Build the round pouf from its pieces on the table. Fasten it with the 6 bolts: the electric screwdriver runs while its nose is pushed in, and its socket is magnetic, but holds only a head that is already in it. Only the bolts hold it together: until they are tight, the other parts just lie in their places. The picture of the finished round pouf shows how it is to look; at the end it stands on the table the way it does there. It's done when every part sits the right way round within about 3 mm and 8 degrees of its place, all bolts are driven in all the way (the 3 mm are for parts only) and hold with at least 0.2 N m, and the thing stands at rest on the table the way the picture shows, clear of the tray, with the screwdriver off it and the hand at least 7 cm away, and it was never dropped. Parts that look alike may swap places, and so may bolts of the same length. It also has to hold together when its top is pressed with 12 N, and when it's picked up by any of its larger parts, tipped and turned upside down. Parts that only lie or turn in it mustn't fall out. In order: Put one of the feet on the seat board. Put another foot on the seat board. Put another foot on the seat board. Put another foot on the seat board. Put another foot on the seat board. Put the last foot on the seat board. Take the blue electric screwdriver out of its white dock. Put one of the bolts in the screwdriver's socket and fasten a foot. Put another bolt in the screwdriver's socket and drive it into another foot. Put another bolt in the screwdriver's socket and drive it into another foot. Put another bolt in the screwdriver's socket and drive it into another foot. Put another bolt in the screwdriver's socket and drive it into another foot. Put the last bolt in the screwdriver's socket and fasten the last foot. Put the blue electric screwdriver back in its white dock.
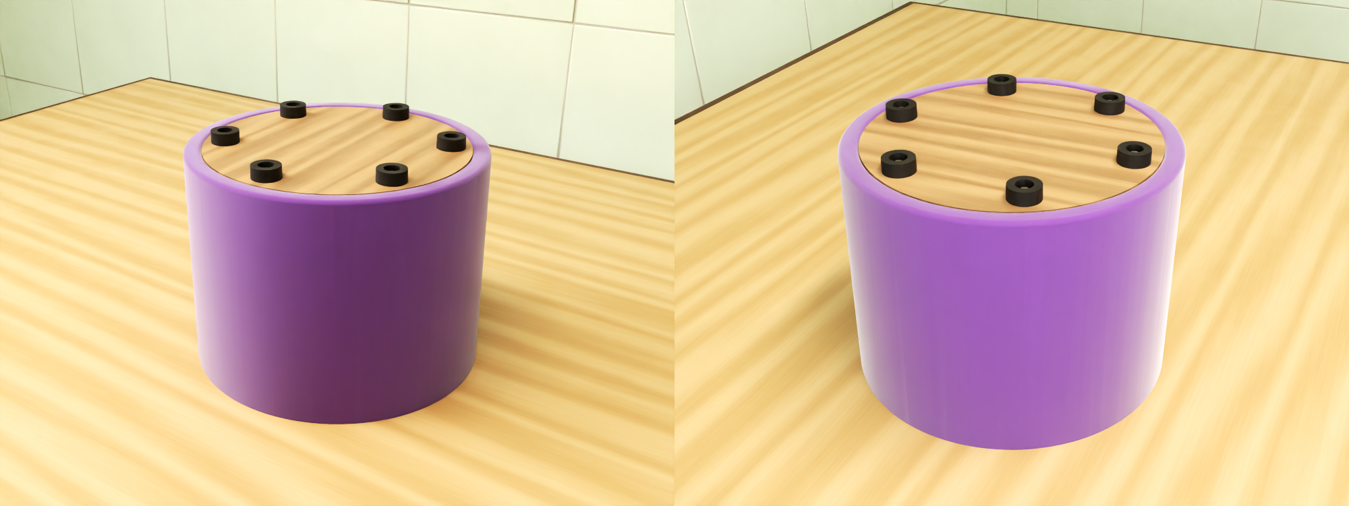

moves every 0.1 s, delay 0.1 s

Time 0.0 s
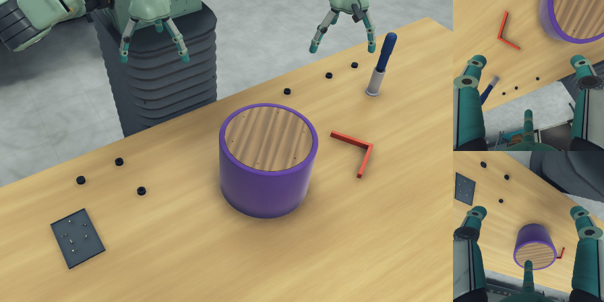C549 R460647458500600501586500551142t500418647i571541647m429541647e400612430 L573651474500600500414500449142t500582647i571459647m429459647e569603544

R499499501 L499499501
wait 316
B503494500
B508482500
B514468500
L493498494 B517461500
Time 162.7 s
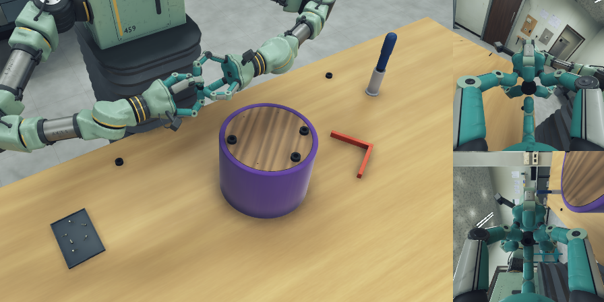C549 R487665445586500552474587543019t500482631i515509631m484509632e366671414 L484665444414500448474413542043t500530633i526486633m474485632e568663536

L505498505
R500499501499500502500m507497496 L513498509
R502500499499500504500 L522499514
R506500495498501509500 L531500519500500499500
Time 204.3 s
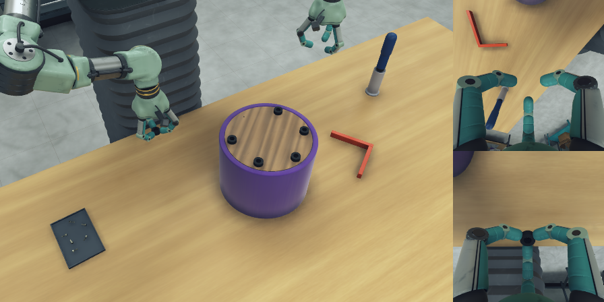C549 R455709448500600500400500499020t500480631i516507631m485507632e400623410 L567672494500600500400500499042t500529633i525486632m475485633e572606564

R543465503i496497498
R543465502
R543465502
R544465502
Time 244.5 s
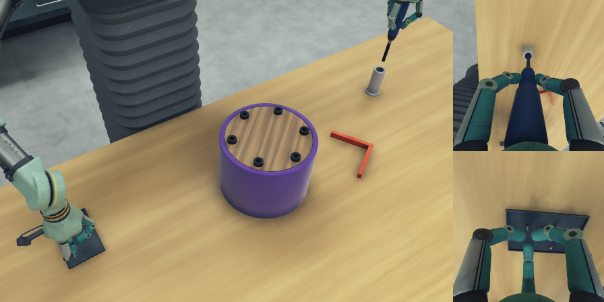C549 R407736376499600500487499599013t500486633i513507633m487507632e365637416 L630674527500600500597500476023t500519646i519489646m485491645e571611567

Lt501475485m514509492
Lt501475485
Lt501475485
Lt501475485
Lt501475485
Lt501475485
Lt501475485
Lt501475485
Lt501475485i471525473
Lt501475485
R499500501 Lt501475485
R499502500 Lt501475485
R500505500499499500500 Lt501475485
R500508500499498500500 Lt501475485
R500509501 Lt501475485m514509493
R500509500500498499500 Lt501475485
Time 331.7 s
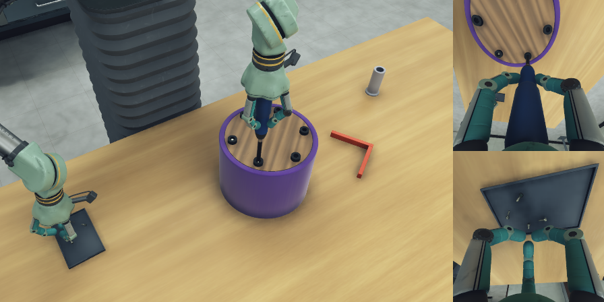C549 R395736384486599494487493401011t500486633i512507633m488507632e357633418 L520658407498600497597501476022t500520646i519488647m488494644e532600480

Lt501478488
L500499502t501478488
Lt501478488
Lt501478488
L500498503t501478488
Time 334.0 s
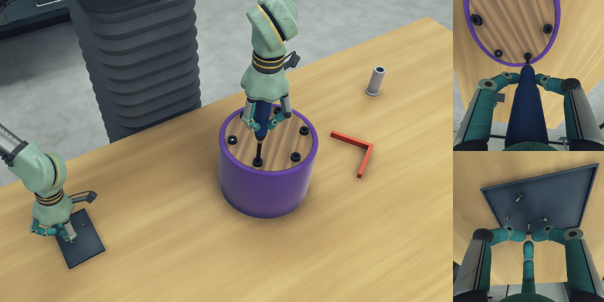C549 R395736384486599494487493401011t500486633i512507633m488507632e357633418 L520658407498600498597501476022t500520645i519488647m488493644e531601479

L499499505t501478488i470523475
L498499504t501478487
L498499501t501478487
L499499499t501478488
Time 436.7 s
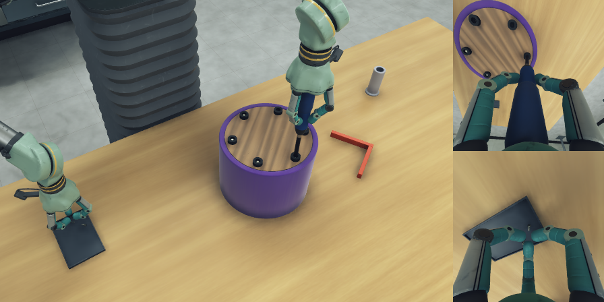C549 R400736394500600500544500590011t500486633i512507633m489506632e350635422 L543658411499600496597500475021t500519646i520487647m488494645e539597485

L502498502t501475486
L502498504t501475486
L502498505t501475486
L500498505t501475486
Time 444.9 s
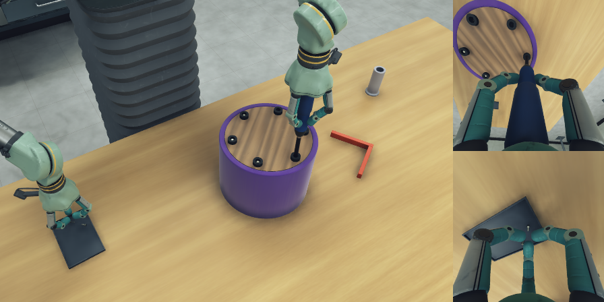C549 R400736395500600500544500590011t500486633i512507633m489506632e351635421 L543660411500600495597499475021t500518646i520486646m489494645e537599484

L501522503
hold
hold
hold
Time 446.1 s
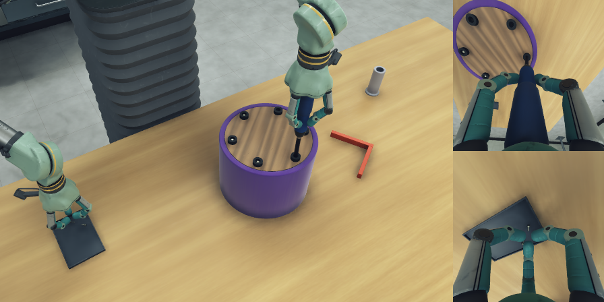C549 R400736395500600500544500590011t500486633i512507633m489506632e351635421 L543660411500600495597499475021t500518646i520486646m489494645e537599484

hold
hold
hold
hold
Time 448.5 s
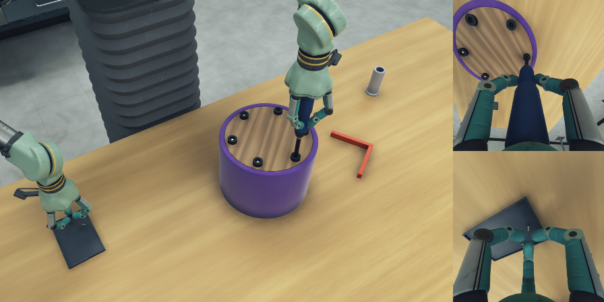C549 R400736395500600500544500590011t500486633i512507633m489506632e350636421 L543661411500600495597498475022t500519646i517483646m487498645e537598483

L501519503t500502500i502499500m498498500
L501518503t500503500i503498500m497498500
L501516503t500508500i509499500m489490501
L501515504501500501500i507501500m490490501
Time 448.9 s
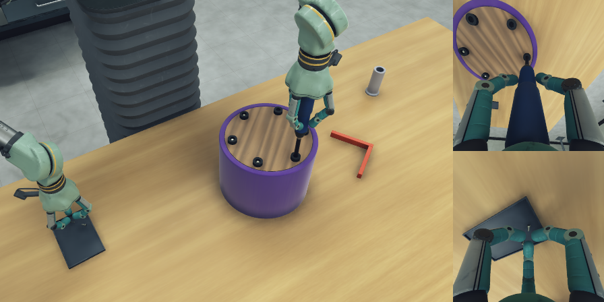C549 R400736395500600500544500590011t500486633i512507633m489506632e350635421 L543661411500600496597499476027t500523647i519482646m484497645e537597483

Lt500496500i500507500m504497501
L501515504501500501500t500488500i492509500m510503501
Lt500488500i491507500
Lt500498500i493504500m505502500
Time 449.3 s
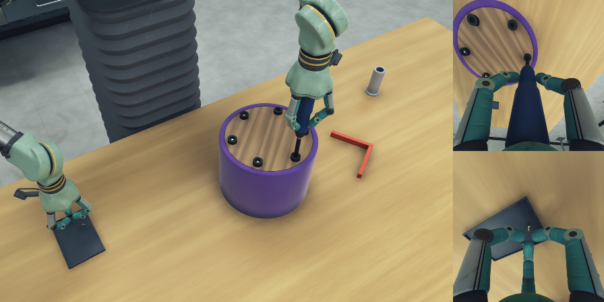C549 R400736395500600500544500590011t500486633i512507633m489506632e350635421 L543661411499600496597500476027t500521647i521487647m484491647e537597483

Lt500494497i495503497m505502497
Lt500484492i483511490m516509490
Lt500475487i472517482m526515481
Lt500473484i469519478m529516477
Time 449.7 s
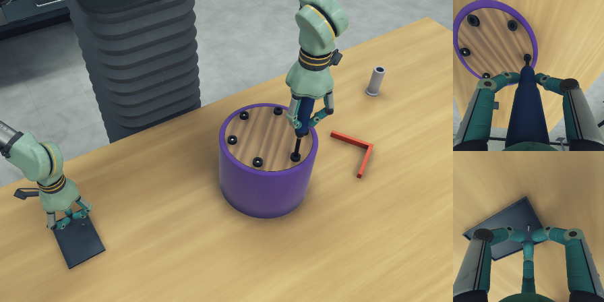C549 R400736395500600500544500590011t500486633i512507633m489506632e350635421 L543661411499600496597500476023t500520647i520488647m487493646e537597483

L500514503t500473485
L500512503i469519479
L500509503t500474485
L500506503
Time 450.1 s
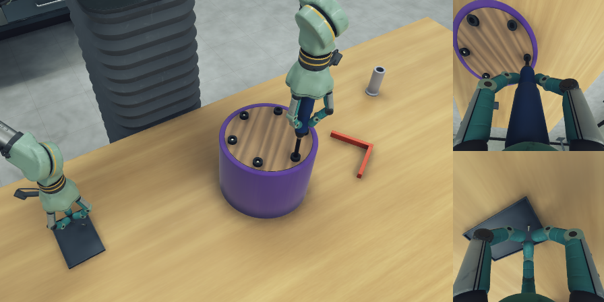C549 R400736395500600500544500590011t500486633i512507633m489506632e350635421 L543661411500600496597500476022t500519647i520488646m488494646e537597483

L500504503
L500502503
L499500503
L499497503
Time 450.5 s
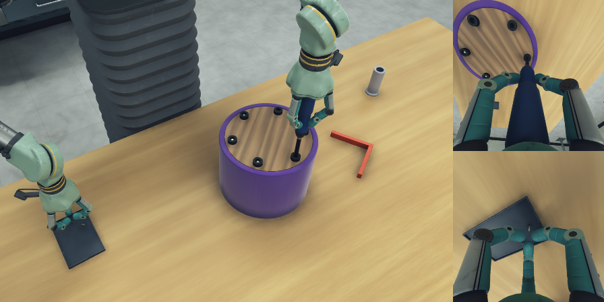C549 R400736394500600500544500590011t500486633i512507633m489506632e350635421 L543661411499600497597500476022t500519647i520488646m488494646e537597484

L498494504
L497490505m528515478
L495485506
L493479508500500501500i470519479
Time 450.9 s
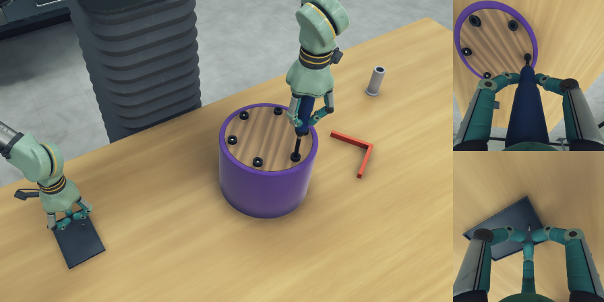C549 R401736394500600500544500590011t500486633i512507633m489506632e350635421 L543659411499600497597500476022t500520647i519488647m488494646e537596484

L490477511
L490480512
L492484511
L496489508
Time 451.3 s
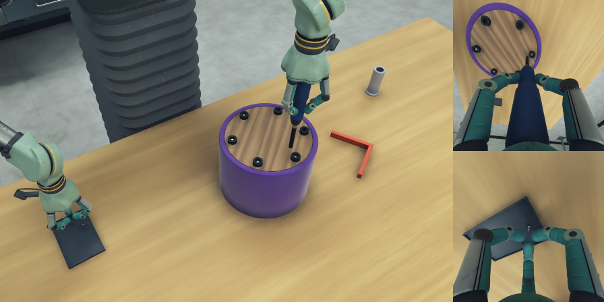C549 R400736395500600500544500590011t500486633i512507633m489506632e350635422 L540652414499600497597500476022t500519647i519487647m488494646e540591487

hold
hold
hold
hold
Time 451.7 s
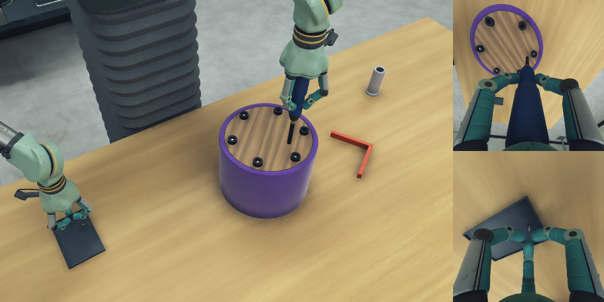C549 R400736394500600500544500590011t500486633i512507633m489506632e350635421 L539651415498600497597501476022t500519647i519487647m488494646e541589488

hold
hold
hold
hold
hold
hold
hold
hold
Li470520479
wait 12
Li471521478
hold
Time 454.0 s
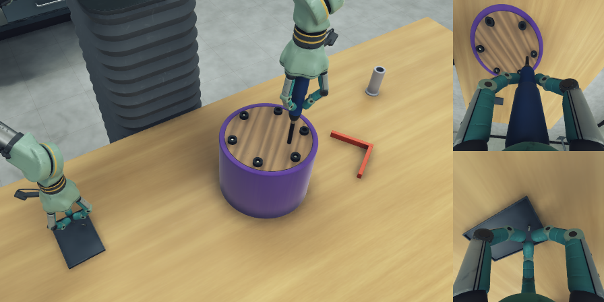C549 R400736394500600500544500590011t500486633i512507633m489506632e350635422 L539651415498600497597501476022t500519647i519487647m488494646e541589488

hold
Lm528514478
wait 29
R500500502
R501502502
R501506502
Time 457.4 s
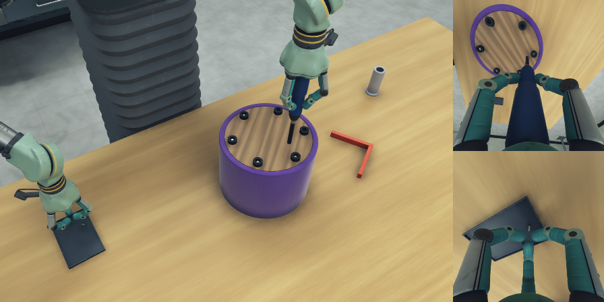C549 R400736394500600500544500590011t500486633i512507633m489506632e350635422 L539651415498600497597501476022t500519647i519488647m488494646e541589488

R501508502
R501509502
R501508502
R501506502
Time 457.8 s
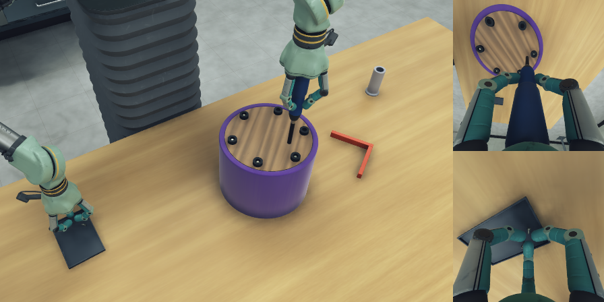C549 R401739395500600501544500590011t500486633i512507633m489506632e351637422 L539651415498600497597501476022t500519647i519488647m488494646e541589488

R500504502
R500502501
R500501501
Li470521478
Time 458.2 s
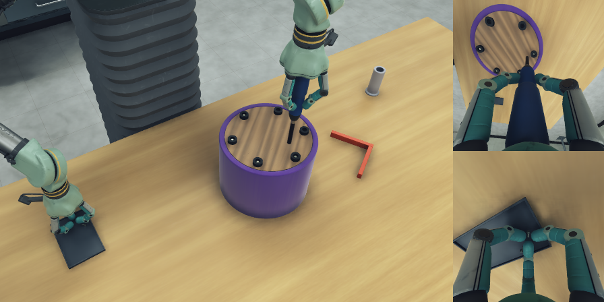C549 R401742395500600501544499590011t500486633i512507632m489506632e352639422 L539651415498600497597501476022t500519647i519488647m488494646e541589488

R500500501500500501500
hold
hold
Ri500500501
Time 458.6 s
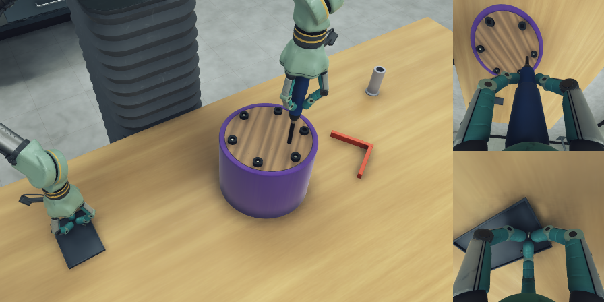C549 R401742395499600501544500590011t500487633i512507632m489506632e353639422 L539651415498600497597501476022t500519647i519488647m488494646e541589488

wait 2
Ri501501502
R500498501t500503500i498499501m502499500
Rt500505500i496498501m504498501
Rt500505500
Rt500505500i495497500m504498500
Rt500505500i495497500m505497500
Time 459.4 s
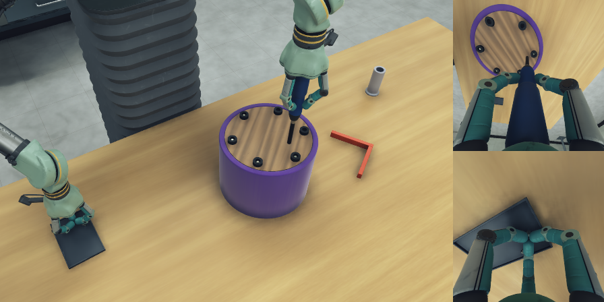C549 R401742394499600501544500590003t500491633i508505633m492505633e353639422 L539651415498600497597501476022t500519647i519488647m488494646e541589488

Rt500501499i498499498m502499498
Rt500503497i496497496m504497496
Ri496497495m505497495
Rt500504497i495497496
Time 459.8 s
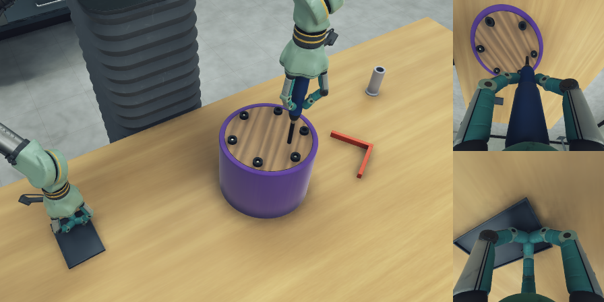C549 R401742394499600501544500590000t500492633i507504633m493504633e353639422 L539651415498600497597501476022t500519647i519488647m488494646e541589488

hold
hold
hold
R500498502
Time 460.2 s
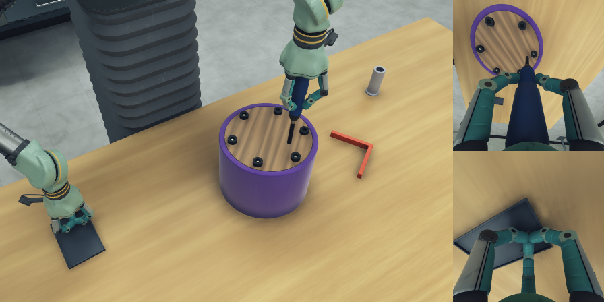C549 R401742394499600501544500590000t500492633i507504633m493504633e353639422 L539651415498600497597501476022t500519647i519488647m488494646e541589488

R500497502
R500495503 Lt500474486
R500492503i495496497
R500488502
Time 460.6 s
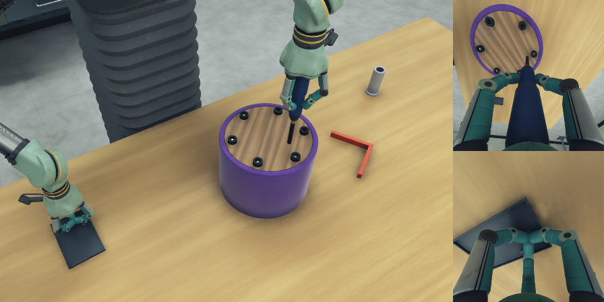C549 R401741395499600501544500590000t500492633i507504633m493504633e352639422 L539651415498600497597501476022t500519647i519488647m488494646e541589488

R500484501
R500481502
R500481503
R500484502
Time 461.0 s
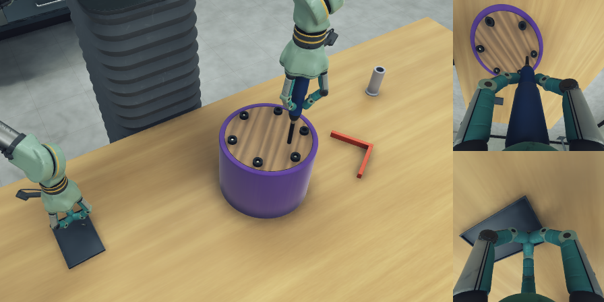C549 R401736395499600501544500590000t500492633i507504633m493504633e350636421 L539651415498600497597501476022t500519647i519487647m488493646e541589488

R500489502
R501493502
hold
hold
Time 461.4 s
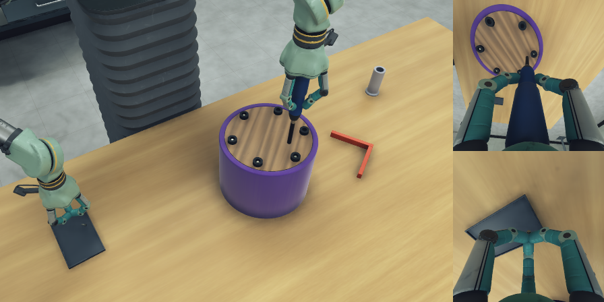C549 R401733395499600501544500590000t500492633i506504633m493504632e349634421 L539651415498600497597501476022t500519647i519487647m488493646e541589488

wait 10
Ri496496497
R502498501500497499500
R505497502500493498500
R510495503500485496500
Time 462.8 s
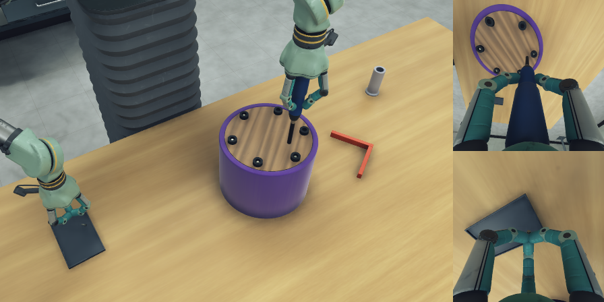C549 R401733395499600501543500590000t500492633i506504633m493504632e349634421 L539651415498600497597501476022t500519647i519487647m488493646e541589488

R516492504501475493500e506495496
R521490506501465491500
R525488507501458489500
R527488507500455488500 L498498503500500501500
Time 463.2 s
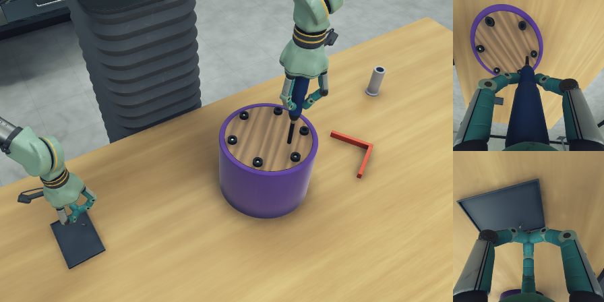C549 R407731396508600503511496599000t500492633i506504633m493504632e350632421 L539651415498600497597501476022t500519647i519487647m488493646e541589488

R528487507498454486500 L494498504499500502500
R528488507497454485500 L488499505498500504500
R528488507495454484500 L481500507496500507500
R528489507493454484500 L474501508495500510500
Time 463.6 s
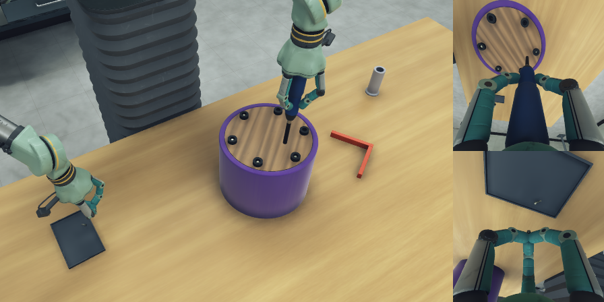C549 R416727398519598509463499593000t500492633i506504633m493504632e351631420 L537651415496600496597503476022t500519647i519487647m488493646e542589489

R528488507492454483500 L468500510494500512500
R528488507491455483500i496495497 L465500510494500513500
R527488507489456482500 L463500509494500513500
R527489508487456481500 L462501509494500513500
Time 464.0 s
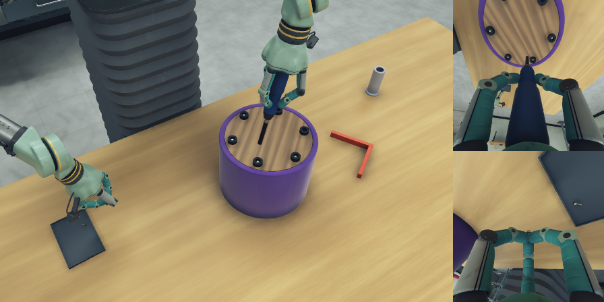C549 R428723401533593516418521553000t500492633i506504633m493504632e353632419 L525652418482598489596515475022t500519647i519487647m488494646e548593494

R527489508486457480500 L463502509494500513500
R527489508485458480500 L464504509494500514500
R526489508484459479500 L463507509494500514500
R527490508482459478500 L463510508493500514500
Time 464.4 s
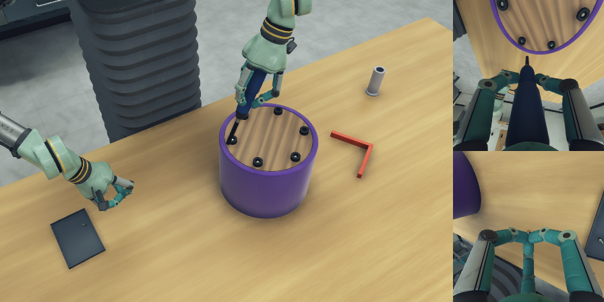C549 R437720403545587521411546501000t500492633i506504633m493504632e355634419 L511654420466592482592528473022t500519647i519487647m488494646e552600498

R527492508481460478500 L462513509493500513500
R528491507479462477500 L463516507494500512500
R528489507478463477500 L466519505496501510500
R529487507477464476500 L471521501497501507500
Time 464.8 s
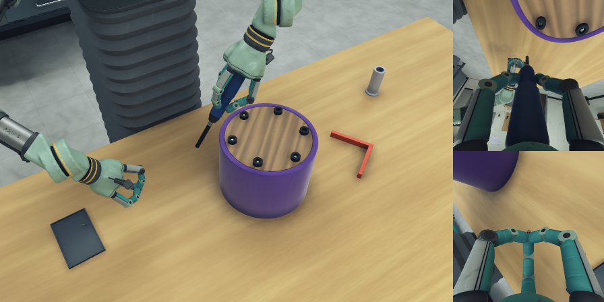C549 R446717405555579526434561456000t500492633i506504633m493504632e358638419 L499658422454586476588539471021t500519647i520488647m488494646e554610501

R529487508476465475500 L475523497498500504500m528514479
R528488508476467476500 L478522494
R524490507477471477500 L481520493
R519491506481477481500 L485515495
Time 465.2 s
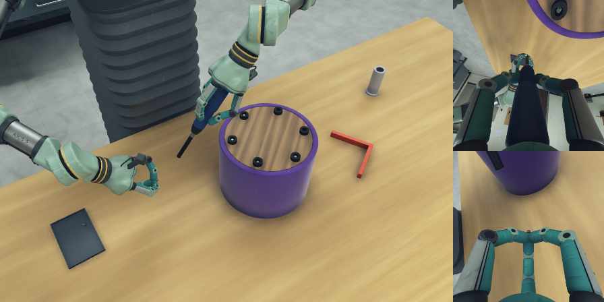C549 R458713407566569532484553417000t500492633i506504633m493504632e362643420 L489668420449582474585543470021t500519647i520488647m488494646e552619499

R513493505486484486500 L490511497
R508495504492490492500i497495496 L495505499
R504497503
hold
